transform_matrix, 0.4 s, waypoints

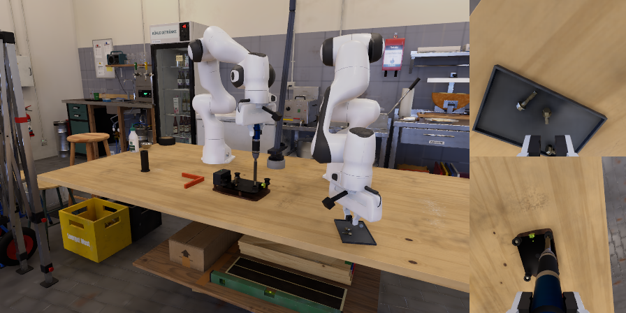R 482 88 1036, 0 1 -100, 97 -26 0, 30. L 572 462 802, 0 -1 -100, -68 -73 1, 14. Camera 1516 540 1229, -86 -45 -25, -47 88 0
right matrix: 0.258 0.966 0.004 0.482 0.966 -0.258 0.014 0.088 0.014 0.001 -1.000 1.036; gripper: 0.030
left matrix: 0.729 -0.684 -0.005 0.572 -0.684 -0.729 -0.006 0.462 0.001 0.008 -1.000 0.802; gripper: 0.014

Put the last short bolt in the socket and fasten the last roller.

right matrix: 0.258 0.966 0.004 0.483 0.966 -0.258 0.014 0.088 0.014 0.001 -1.000 1.037; gripper: 0.000
left matrix: 0.727 -0.687 0.000 0.573 -0.687 -0.727 -0.001 0.460 0.001 0.000 -1.000 0.798
